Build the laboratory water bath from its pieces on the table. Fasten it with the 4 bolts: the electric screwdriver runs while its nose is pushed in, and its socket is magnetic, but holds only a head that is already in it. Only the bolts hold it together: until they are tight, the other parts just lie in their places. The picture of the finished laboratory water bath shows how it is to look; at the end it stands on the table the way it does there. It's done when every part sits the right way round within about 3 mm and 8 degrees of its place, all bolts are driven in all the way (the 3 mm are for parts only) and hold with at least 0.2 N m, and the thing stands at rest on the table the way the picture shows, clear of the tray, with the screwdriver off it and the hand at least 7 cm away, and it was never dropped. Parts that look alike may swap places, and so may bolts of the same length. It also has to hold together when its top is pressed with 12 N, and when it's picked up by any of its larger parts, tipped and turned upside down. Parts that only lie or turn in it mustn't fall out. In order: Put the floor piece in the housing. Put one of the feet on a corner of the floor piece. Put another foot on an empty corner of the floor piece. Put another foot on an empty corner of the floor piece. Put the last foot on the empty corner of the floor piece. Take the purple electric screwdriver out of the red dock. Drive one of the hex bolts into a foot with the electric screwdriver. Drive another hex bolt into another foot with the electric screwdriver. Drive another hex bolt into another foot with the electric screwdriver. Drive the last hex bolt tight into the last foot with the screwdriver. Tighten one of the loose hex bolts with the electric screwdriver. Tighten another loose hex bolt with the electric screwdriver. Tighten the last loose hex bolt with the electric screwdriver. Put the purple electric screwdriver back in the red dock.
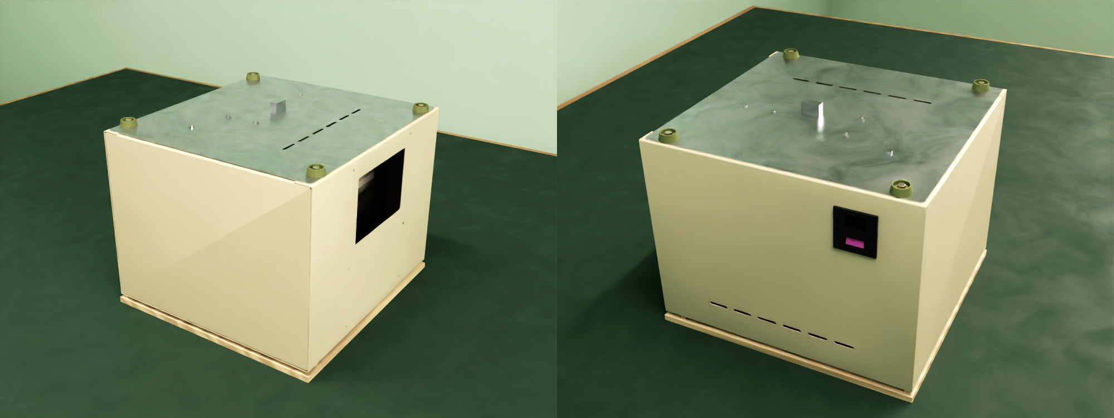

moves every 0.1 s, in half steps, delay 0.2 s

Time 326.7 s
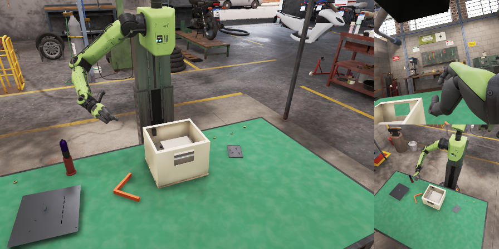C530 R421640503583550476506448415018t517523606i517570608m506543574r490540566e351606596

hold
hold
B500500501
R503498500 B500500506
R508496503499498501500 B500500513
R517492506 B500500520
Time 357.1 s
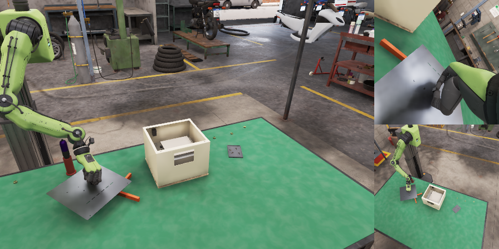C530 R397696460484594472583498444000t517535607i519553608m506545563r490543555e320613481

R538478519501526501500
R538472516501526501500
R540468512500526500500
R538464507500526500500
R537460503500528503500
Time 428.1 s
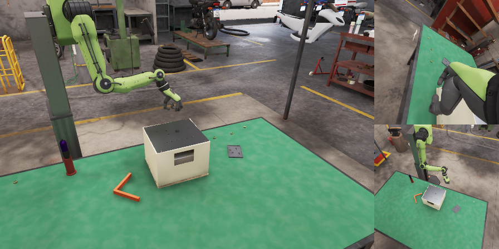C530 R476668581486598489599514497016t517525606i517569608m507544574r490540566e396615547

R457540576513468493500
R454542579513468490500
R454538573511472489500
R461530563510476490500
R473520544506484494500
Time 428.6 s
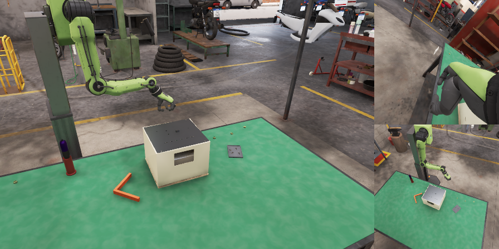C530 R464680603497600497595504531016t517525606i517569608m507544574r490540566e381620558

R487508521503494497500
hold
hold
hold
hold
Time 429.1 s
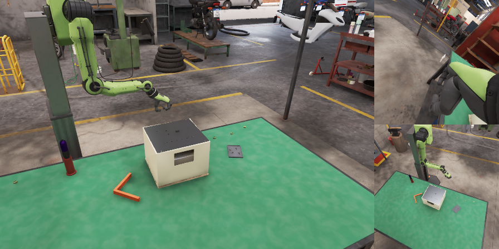C530 R461682609500600500593500538016t517525606i517569608m507544574r490540566e377621561

B501500500
R500500500 B505500500
B512500500
B519500500
B525500500
B531500500
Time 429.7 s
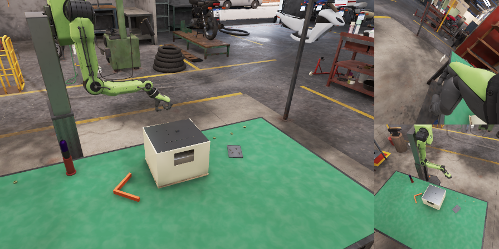C530 R463682611501600500593499538016t517525606i517569608m507544574r490540566e381621563

B537500500
B543500500
B548500500
B553500500
B557500500
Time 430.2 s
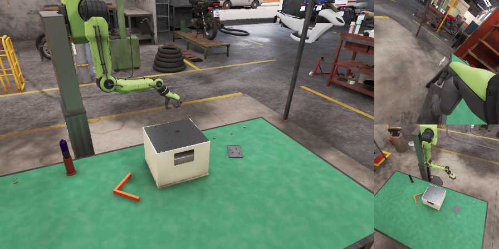C530 R481682621500600500593500538016t517525606i517569608m507544574r490540566e400621574

B561500500
B565500500
B568500500
B569500500
B571500500
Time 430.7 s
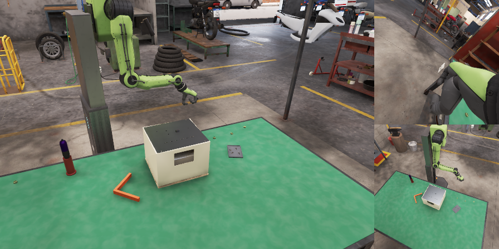C530 R506682636500600500593500538016t517525606i517569608m507544574r490540566e422621587

B572500500
B573500500
B572500500
B571500500
B570500500
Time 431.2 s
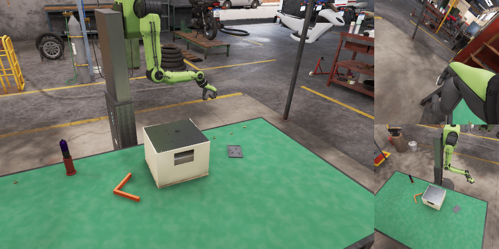C530 R543682658500600500593500538016t517525606i517569608m507544574r490540566e463621611

B569500500
B566500500
B562500501
B558500501
B554500500
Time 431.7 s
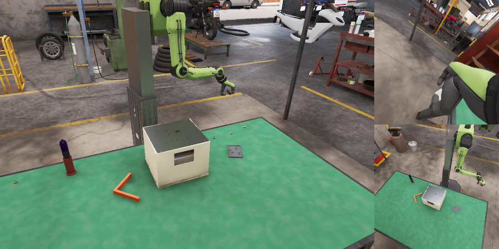C530 R573682675500600500593500538016t517525606i517569608m507544574r490540566e489621627

B550500500
B545500500
B540500500
B533500500
B527500500
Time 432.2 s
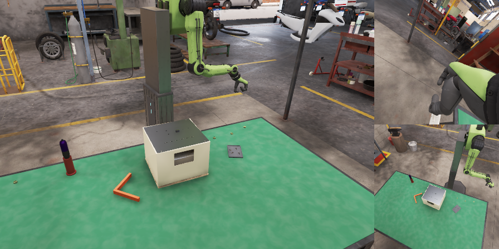C530 R599682691500600500593500538016t517525606i517569608m507544574r490540566e517621644

B521500500
B515500500
B508500500
B503500498
R497498494500502500500 B500500492
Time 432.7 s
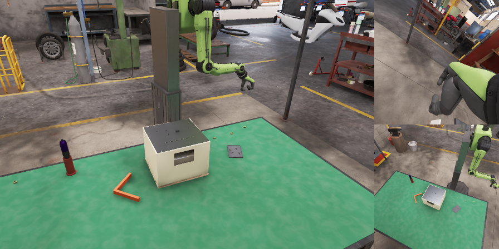C530 R609682697500600500593500538016t517525606i517569608m507544574r490540566e526621649

R499498484500504500500 B499500483
R500500472500506500500 B499500472
R502502465500508500500 B500500463
R500502463500508500500 B500500454
R499500465500508500500 B500500446
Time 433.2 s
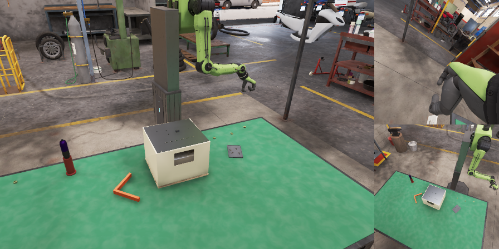C530 R610682686500600500596500529016t517525606i517569608m507544574r490540566e523620642

R495498466500508500500 B500500439
R493498470500508500500 B500500433
R495500474500506500500 B500500429
R495500477500504500500 B500500424
R493500482499504499500 B500500422
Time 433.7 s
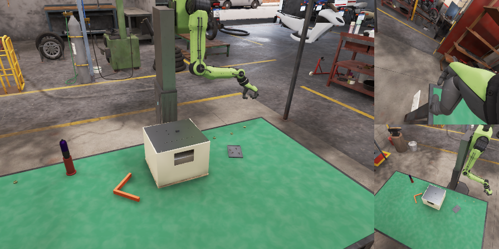C530 R604682649500600500600500499016t517525606i517569608m507544574r490540566e508619628

R494500486 B500500420
R496500490500502500500 B500500420
B500500420
B500500422
R503498503 B500500427
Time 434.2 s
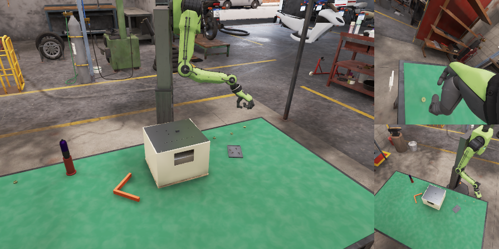C530 R586682613500600500594500467016t517525606i517569608m507544574r490540566e488618622

R507498507500498500500 B500500432
R511500511500496500500 B500500436
R514500514500496500500 B500500443
R518500516500494500500 B500500451
R522500517500494500500 B500500459
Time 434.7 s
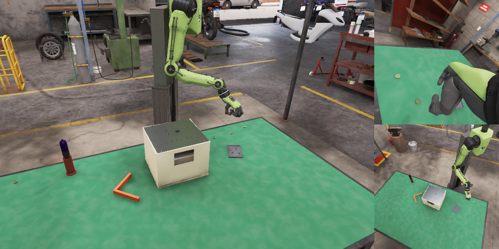C530 R564682590500600500583500445016t517525606i517569608m507544574r490540566e474619625

R524500519500494500500 B500500468
R527498519500492500500 B500500478
R530498521500492500500 B500500487
R531500523500492500500
R527500521500492500500
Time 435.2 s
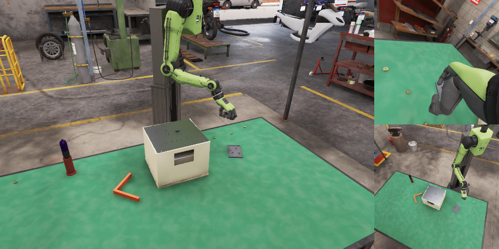C530 R558682585500600500579500439016t517525606i517569608m507544574r490540566e472620629

R521500516500494500500
R511500509500496500500
R504500504
hold
hold
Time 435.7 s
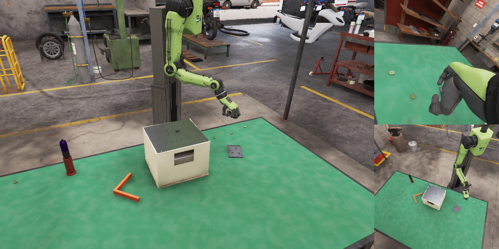C530 R563682589500600500583500444016t517525606i517569608m507544574r490540566e477621632

hold
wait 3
R500506500
R500520500e500522500
R500538500e500542500
R500548500e500554500
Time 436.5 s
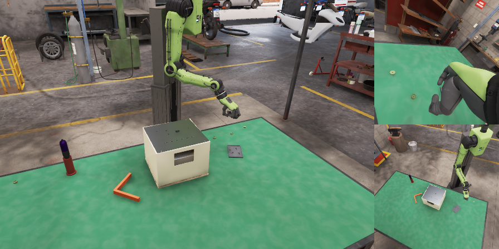C530 R563684589500600500583500444016t517525606i517569608m507544574r490540566e477622632

R500554500e500558500
R500556500e500562500
R500552500e497562500
R501540501e497558500
R501528501e497546500
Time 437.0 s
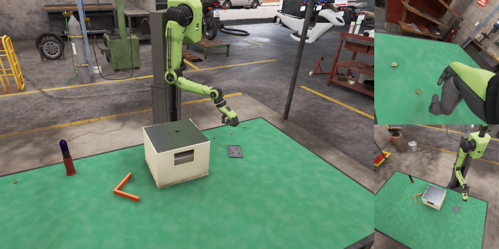C530 R563699589500600500583500444016t517525606i517569608m507544574r490540566e477635632

R500512500
hold
hold
hold
hold
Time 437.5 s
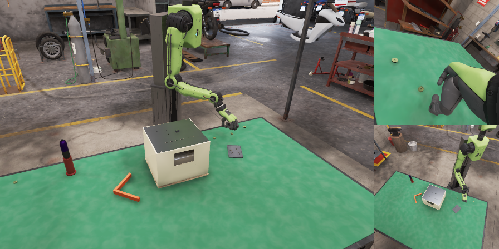C530 R563702589500600500583500444016t517525606i517569608m507544574r490540566e477641632

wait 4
R501500501
R508502509500498500500
R515502513500494500500
R517500514500494500500
R513500513500496500500
R507502507
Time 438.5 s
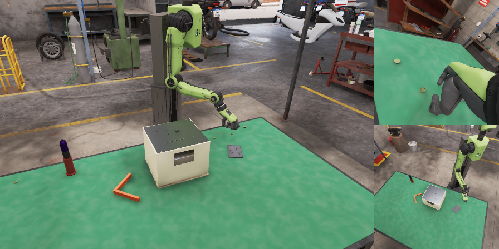C530 R566703591500600500584500446016t517525606i517569608m507544574r490540566e479641633

hold
hold
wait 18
R500504503
R506526509497496497500
R511548514497492494500
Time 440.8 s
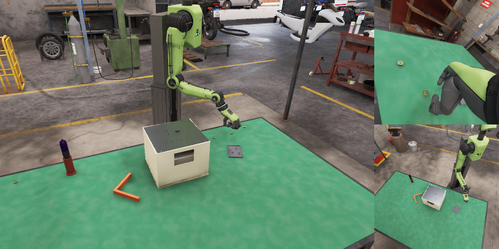C530 R567703592500600500585500447016t517525606i517569608m507544574r490540566e480641634

R510548513
R506538506501498501500
R503528503501500504500
R501520501501500504500
R500510500
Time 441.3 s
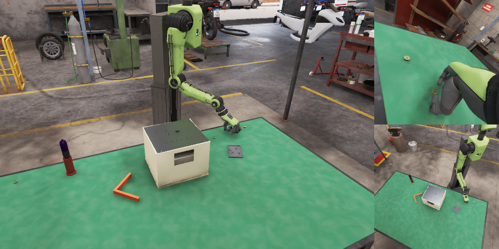C530 R569713595502600499587498450016t517525606i517569608m507544574r490540566e483641635

hold
Ri499502500
Ri499502501
Rt500501500i499500501
Rt501505500i501496501
hold
Ri500495500
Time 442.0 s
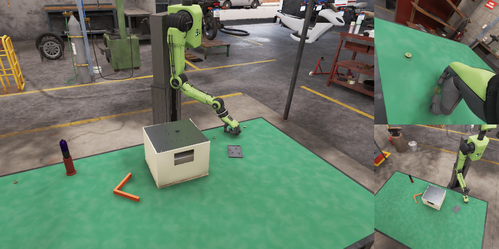C530 R569715595500600500587500450016t517525606i517568607m507544574r490540566e485641635

Rt500502500i500495500
hold
Rt500502500i501496500
Rt500503500i501496500
Ri500496501
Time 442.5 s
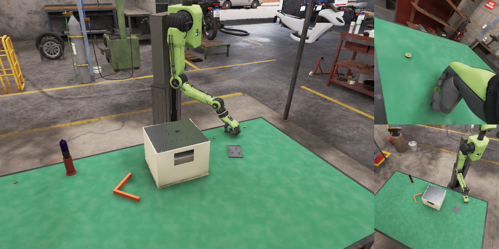C530 R569715595500600500587500450007t518531606i518562607m507544574r490540566e485641635

Rt500499500i499500500
Rt500501499i500499499m500500498r500500498
Rm500500497r500500497
Rt500503499i500498499m500500497r500500497
Ri500497500m500500497r500500497
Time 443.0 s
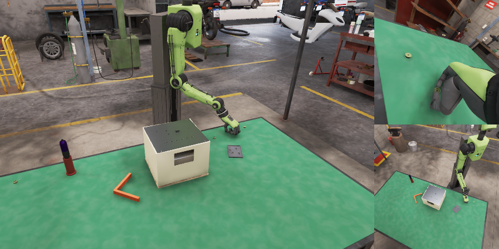C530 R569715595500600500587500450005t518532606i518560607m507544573r490540565e485641635

Rt500502499m500500497r500501498
hold
hold
R499500501r500500499
R499496499
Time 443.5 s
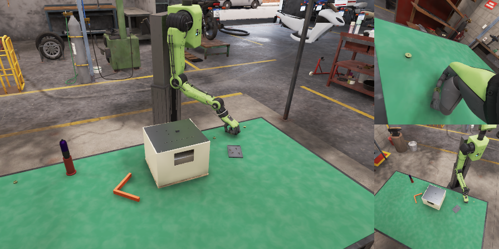C530 R569715595500600500587500450005t518532606i518560608m507544569r490541561e485641635

R499492499
R500488500i501497498
R500490500
R500494500
hold
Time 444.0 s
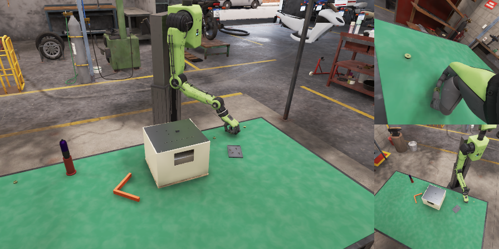C530 R569713595500600500587500450004t518532606i518560608m507544569r490541560e484641635

hold
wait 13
Rt499501499
hold
hold
hold
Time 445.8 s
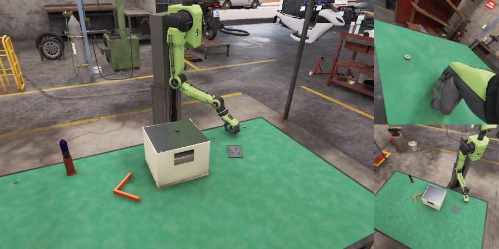C530 R569713595500600500587500450004t518532606i519560608m507544569r490541560e484641635

hold
R503494500
R509474497500502497500t500501499
R517454494500504494500
R528446489501506493500
R538448485503508492500
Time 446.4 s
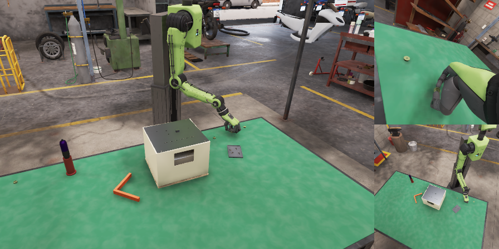C530 R570709594502600500586499449004t517532606i519560608m507544569r490541560e483641635

R545456483506510494500
R547466485510512496500
R541476488509512497500
R528484492507508499500
R513492496
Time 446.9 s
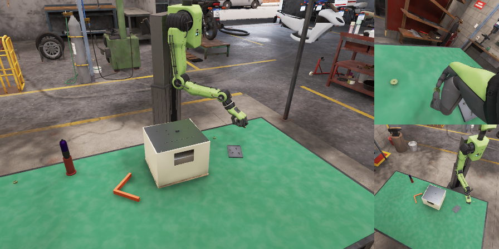C530 R581697591507600505581497442004t517532606i519560608m507544569r490541560e491641631

hold
hold
hold
hold
B500500497
R493500493500502500500 B500500485
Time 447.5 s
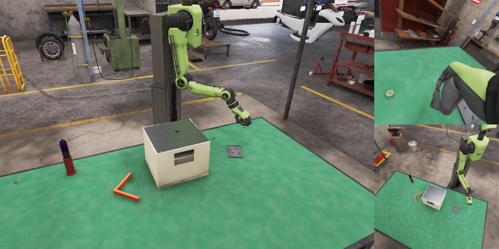C530 R584696590508599507580498440004t517532606i519560608m507544569r490541560e493640631

R478500477500508500500 B500500468
R461500466499512499500 B500500452
R452500463499514499500 B500500441
R456498470500512500500 B500500436
R468500481499508501500 B500500435
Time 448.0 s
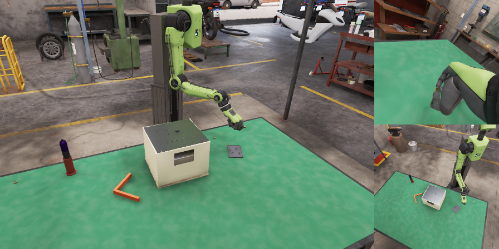C530 R562696572509599504565497424004t517532606i519560608m507544569r490541560e479640627

Ri500496498 B500500440
R504500501500500500500 B500500450
R523500509500496500500 B500500465
R541500516500490500500 B500500481
R555498522500486500500
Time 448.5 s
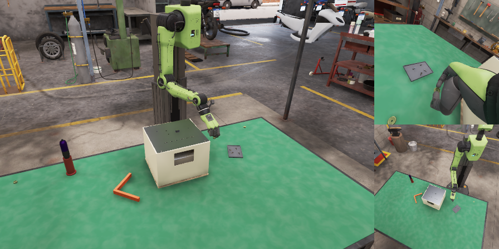C530 R535696558510599502547497412004t517532606i518560608m507544569r490541560e466640629

R555498522500486500500
R538500516500490500500
R520500509
hold
R503500503
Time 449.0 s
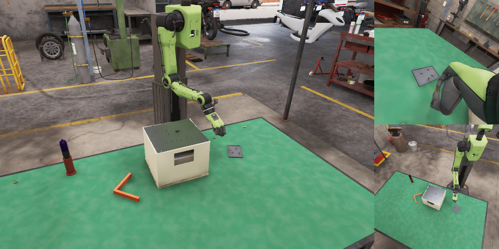C530 R544696562510599503554497416004t517532606i518560608m507544569r490541560e473640631

R501500501500500500500
hold
hold
hold
hold
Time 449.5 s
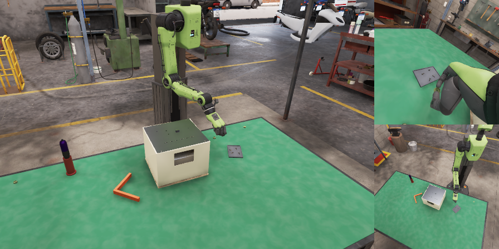C530 R545696562510599504554497416004t517532606i518560608m507544569r490541560e474640632

hold
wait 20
R499490484499502501500
R496474462497504503500
R492462446497508503500
R488456439497508503500
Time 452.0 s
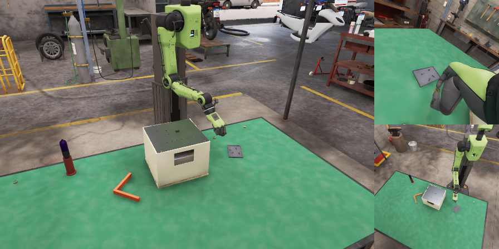C530 R545695561510599503554497416004t517532606i518560608m507544569r490541560e474640631

R486454438494508503500
R484452438494510503500
R484452438494512503500
R484452438496512504500
R482452439496512504500
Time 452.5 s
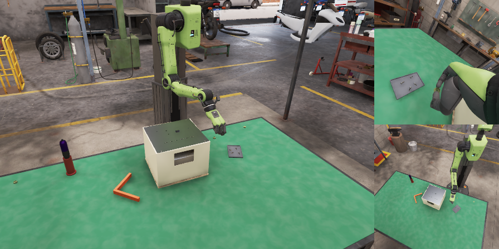C530 R542683545507600498547495412004t517532606i518560608m507544569r490541560e474638619

R484452440496512501500
R481452440496512501500
R479450439496514501500
R478452440496514501500
R475452440499516501500
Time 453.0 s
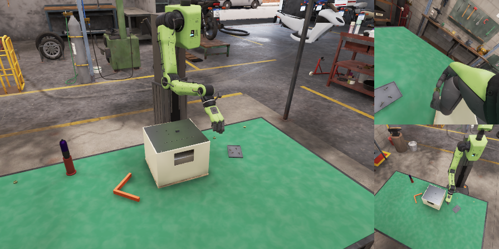C530 R536669527505600494536493407004t517532606i518560608m507544569r490541560e474631604

R471456442499518501500
R468458442499520501500
R459468442500522500500
R455476440503524500500
R451496450506524503500
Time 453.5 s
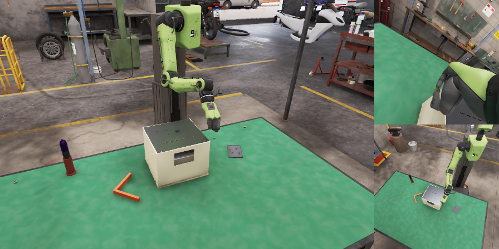C530 R530658512503600492522492403004t517532606i518560608m507544569r490541560e475625595

R452516463508522503500
R458528477508518503500
R468524487506514503500
R479518496504508501500
R490508499
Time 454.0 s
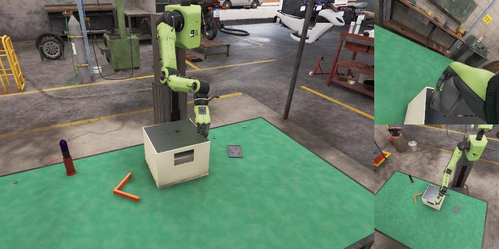C530 R518659500501600498502498400004t517532606i518560608m507544569r490541560e474619587

hold
hold
hold
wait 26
R506502500500498500500
R516506496497492500500
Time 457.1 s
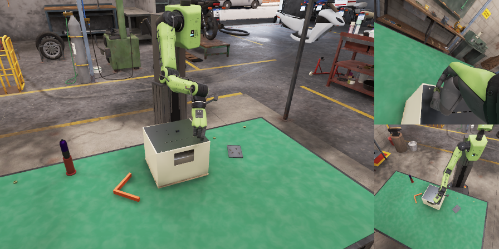C530 R515661500500600500498500400004t517532606i518560608m507544569r490541560e474618586

R521512493497488500500
R517514494
R510512496500496500500
R503510497501498501500
R500508500
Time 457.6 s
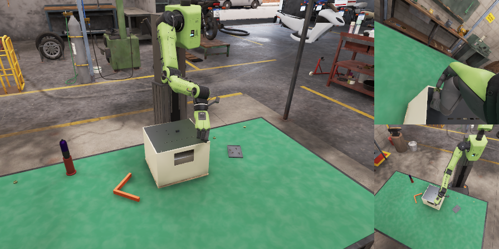C530 R519664498500600499505499400004t517532606i518560608m507544569r490541560e477617586

hold
R500500500500502500500
R500500500t500501500
hold
R500500500500500500500i500497499
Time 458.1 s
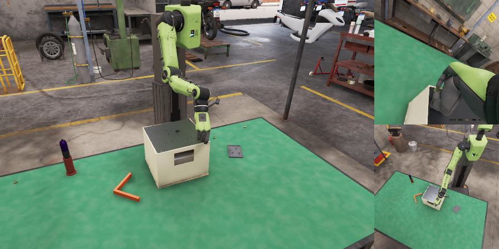C530 R519665498500600500505500400004t517532607i518560608m507544569r490541560e477617585

Ri500499500
Rt500499500i500501500
Rt500498500i500502500
Rt500496501i500504500
Rt500495501i499506500
